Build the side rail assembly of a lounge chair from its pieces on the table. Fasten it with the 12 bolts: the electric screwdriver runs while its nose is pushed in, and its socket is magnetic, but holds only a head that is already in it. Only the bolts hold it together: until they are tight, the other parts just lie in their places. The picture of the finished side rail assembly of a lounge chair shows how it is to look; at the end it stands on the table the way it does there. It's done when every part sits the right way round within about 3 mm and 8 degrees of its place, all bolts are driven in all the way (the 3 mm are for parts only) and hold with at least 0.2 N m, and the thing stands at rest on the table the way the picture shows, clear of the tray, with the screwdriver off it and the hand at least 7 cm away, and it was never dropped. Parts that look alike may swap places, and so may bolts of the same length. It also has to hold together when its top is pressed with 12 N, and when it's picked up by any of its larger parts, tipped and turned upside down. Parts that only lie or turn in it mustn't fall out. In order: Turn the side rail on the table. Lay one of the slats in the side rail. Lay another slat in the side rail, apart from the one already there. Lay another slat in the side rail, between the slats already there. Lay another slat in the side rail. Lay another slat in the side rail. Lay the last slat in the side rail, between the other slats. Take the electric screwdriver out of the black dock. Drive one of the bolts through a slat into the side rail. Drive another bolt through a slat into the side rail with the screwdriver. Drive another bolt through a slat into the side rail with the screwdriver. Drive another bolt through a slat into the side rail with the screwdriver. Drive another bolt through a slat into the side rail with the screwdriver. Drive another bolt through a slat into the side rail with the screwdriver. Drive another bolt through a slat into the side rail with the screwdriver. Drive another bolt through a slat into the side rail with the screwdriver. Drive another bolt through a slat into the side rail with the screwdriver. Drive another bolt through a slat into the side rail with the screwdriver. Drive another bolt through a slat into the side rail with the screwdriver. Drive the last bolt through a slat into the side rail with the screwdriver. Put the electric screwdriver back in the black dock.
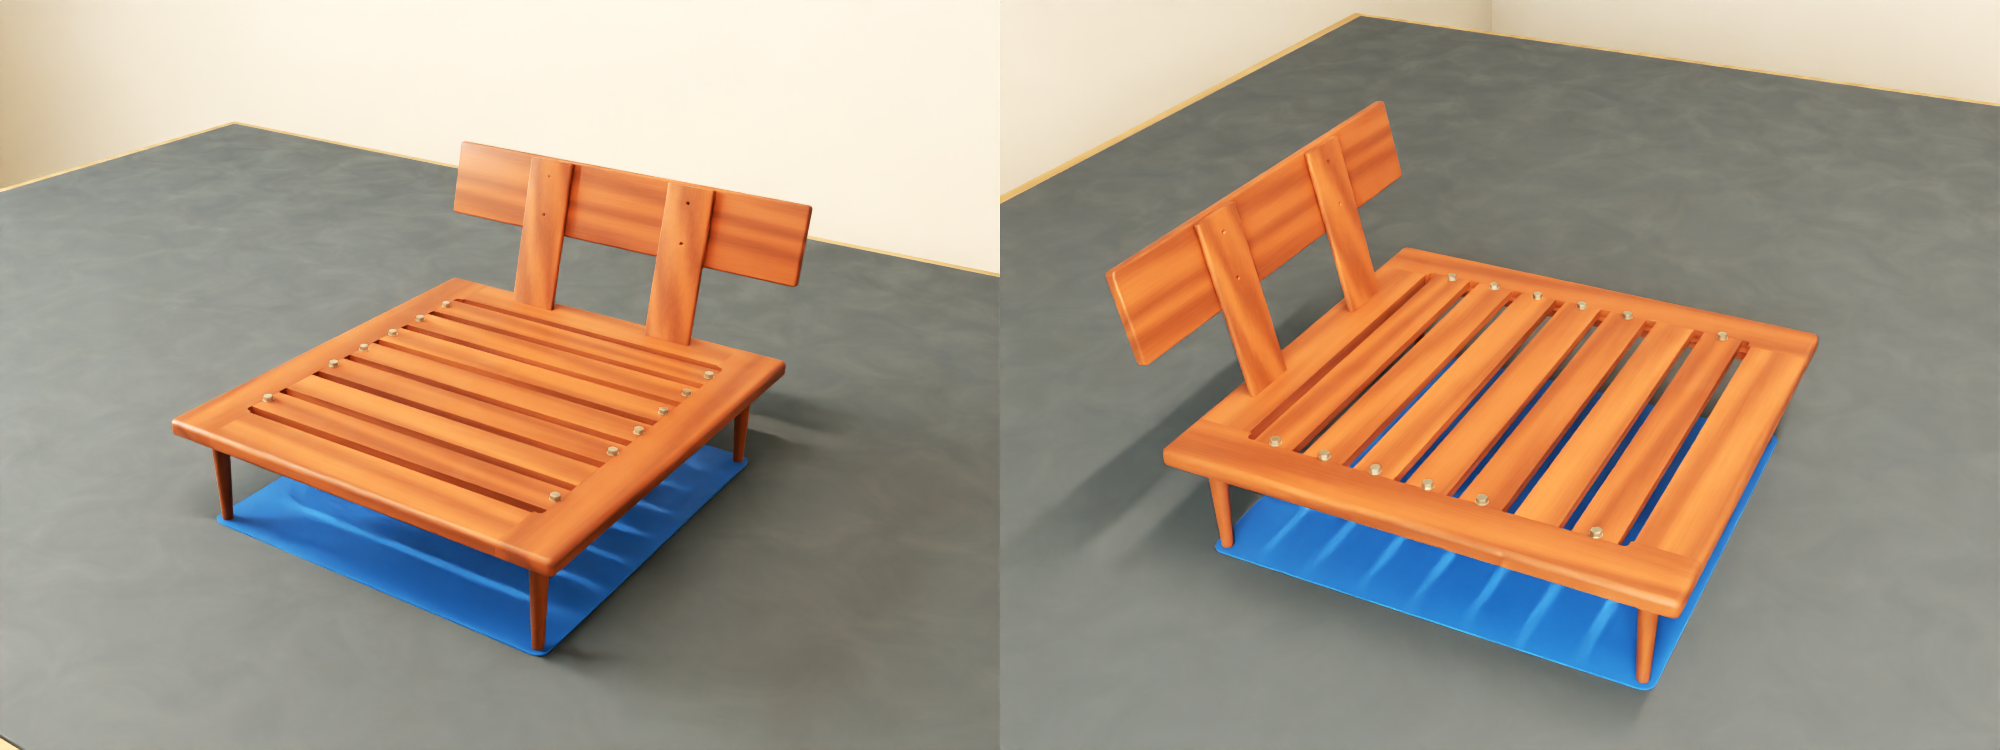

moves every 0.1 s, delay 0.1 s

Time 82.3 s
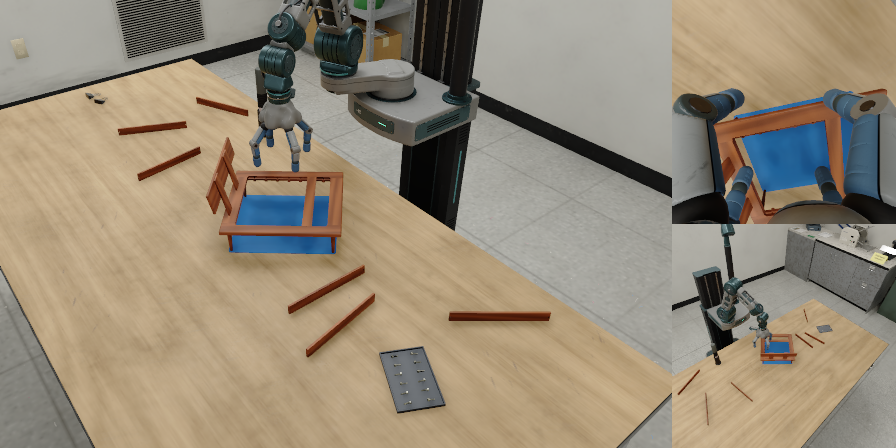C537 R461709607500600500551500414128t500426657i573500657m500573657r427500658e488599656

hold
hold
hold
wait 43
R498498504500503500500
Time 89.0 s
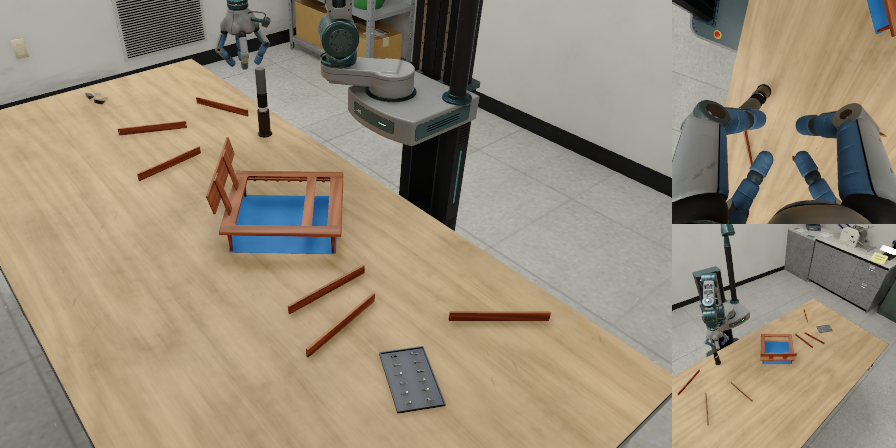C537 R427677687500600500402500481068t500453656i539500655m500539655r461500655e497594694

R478498546500531500500
R478504546501531500500
R479511544501530500500i502500500e476505515
R481520543501529501500
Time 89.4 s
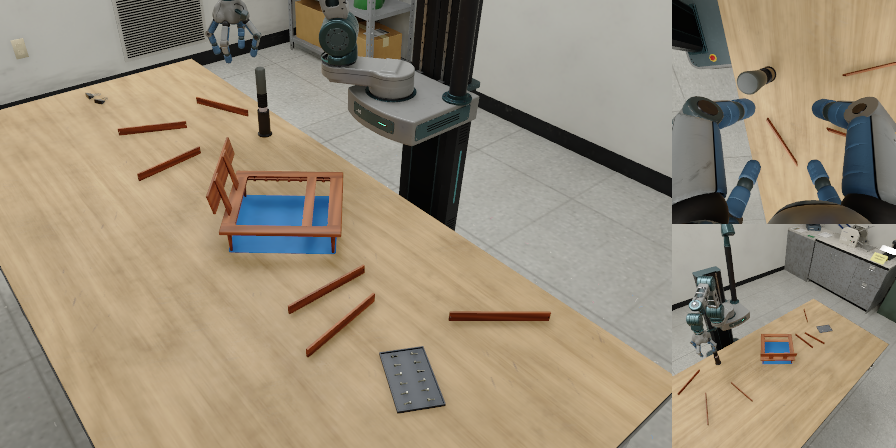C537 R417678709501600500405501532097t500442657i558500658m500558658r442500657e486596700

R482528540500528501500
R483533537500527501500
R483536536501526501500
R483536538501525501500
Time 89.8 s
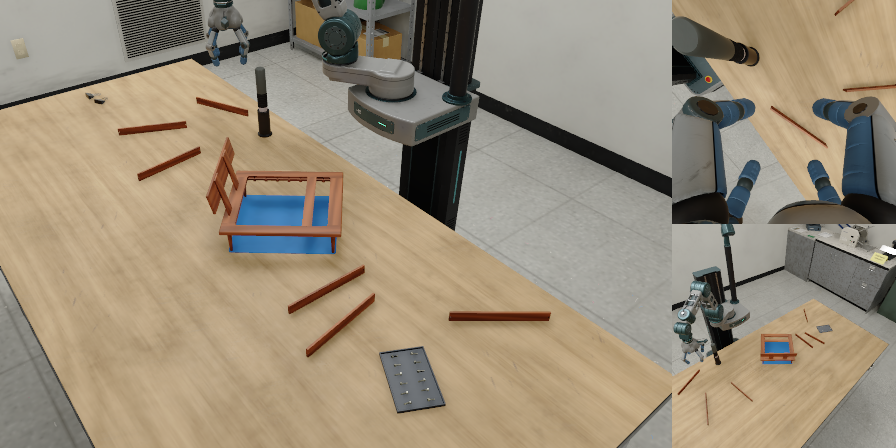C537 R410691725501600499425501566097t500442657i558500657m500558658r442500657e474600707

R484535538501525501500
R485533536501524501500
R486531532500521501500
R488527527500518501500
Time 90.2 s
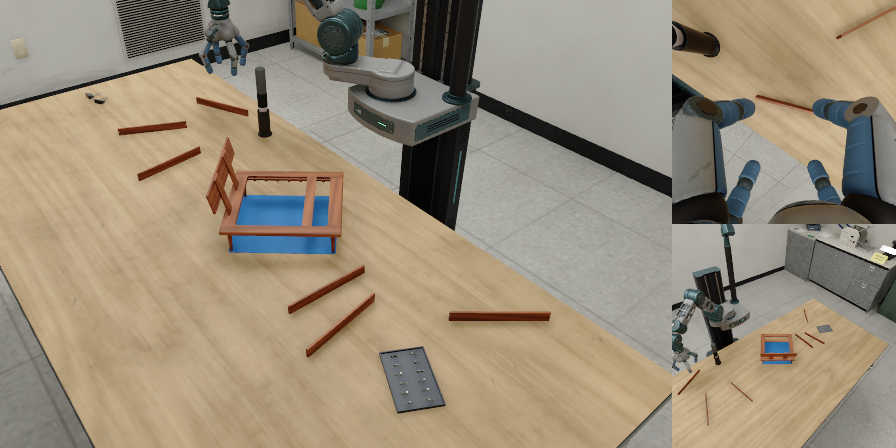C537 R404704739501600500449501586097t500442657i558500657m500558658r442500657e465606714

R490521522501514501500
R492515516501511501500
R494511511501508501500
R497508508500505501500
